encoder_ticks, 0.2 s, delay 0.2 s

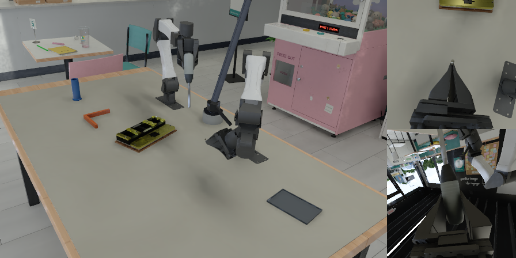R joints 78 -28 126 -5 108 1, 191 61 310, 50 86 -4, -86 50 0, 37. L joints -44 4 119 78 51 50, 284 328 124, 23 -65 -72, -97 -23 -10, 2. Camera 965 1171 723, -52 -72 -45, -82 58 3
2933,1728,3480,1988,3276,2056,37,1553,2089,3404,2940,2628,2613,2

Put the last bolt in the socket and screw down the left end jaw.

2938,1723,3485,1984,3278,2056,27,1668,2011,3501,2973,2523,2542,0
